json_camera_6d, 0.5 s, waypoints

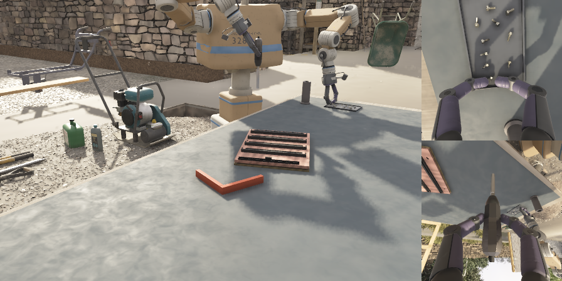R 188 -352 1525, 57 79 21, 14 -35 93, 22, tips 0 -19 145, 0 20 146. L 579 -172 1818, 16 97 19, -66 25 -71, 10, tips 0 14 130, 0 -13 130. Base. Camera 1196, 0 -95 -33
{"right": {"position": [0.188, -0.352, 1.525], "rotation": [-0.808, 0.501, 0.309, 0.138, -0.350, 0.927], "gripper": 0.022, "thumb": [0.000, -0.019, 0.145], "index": [0.000, 0.020, 0.146]}, "left": {"position": [0.579, -0.172, 1.818], "rotation": [0.738, 0.014, -0.675, -0.656, 0.251, -0.712], "gripper": 0.010, "thumb": [0.000, 0.014, 0.130], "index": [0.000, -0.013, 0.130]}, "base": [0.000, 0.000, 0.000]}

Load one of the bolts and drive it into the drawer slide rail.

{"right": {"position": [0.187, -0.353, 1.525], "rotation": [-0.808, 0.501, 0.309, 0.138, -0.350, 0.927], "gripper": 0.008, "thumb": [0.000, 0.013, 0.129], "index": [0.000, -0.025, 0.115]}, "left": {"position": [0.580, -0.169, 1.821], "rotation": [0.738, 0.013, -0.675, -0.656, 0.250, -0.712], "gripper": 0.004, "thumb": [0.000, 0.009, 0.130], "index": [0.000, -0.009, 0.130]}, "base": [0.000, 0.000, 0.000]}
